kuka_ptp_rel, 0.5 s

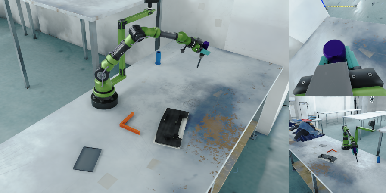R joints -34 35 30 78 -66 17 61, 404 546 275, 52 70 -48, 69 -68 -25, 42. Camera 996 -1009 1005, -47 68 -56, 81 58 3

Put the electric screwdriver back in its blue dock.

PTP_REL {A1 8.48, A2 6.82, A3 21.96, A4 2.44, A5 5.35, A6 -4.51, A7 -22.40}
GRIP(31.9)
